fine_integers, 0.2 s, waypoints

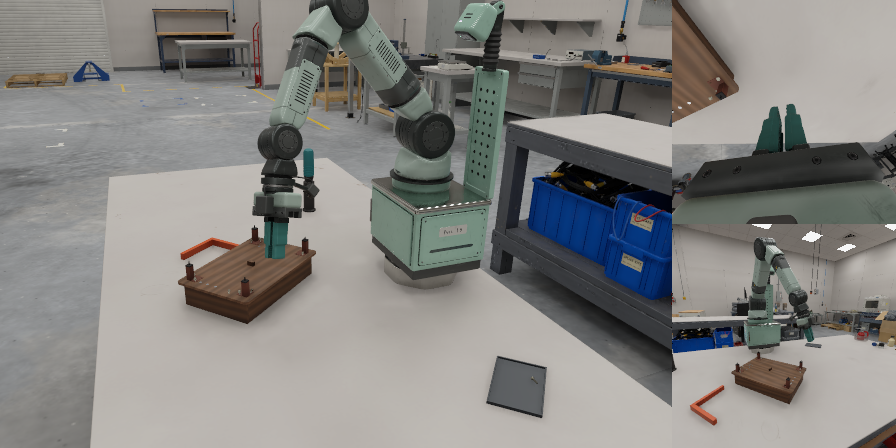R 441 162 200, 16 31 -94, -51 84 19, 10. Camera 673 1123 659, -33 -87 -37, -94 35 1
44105,16232,19975,-7447,27816,3797,1010

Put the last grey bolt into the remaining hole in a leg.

41406,20079,21365,-5890,27999,4046,1010
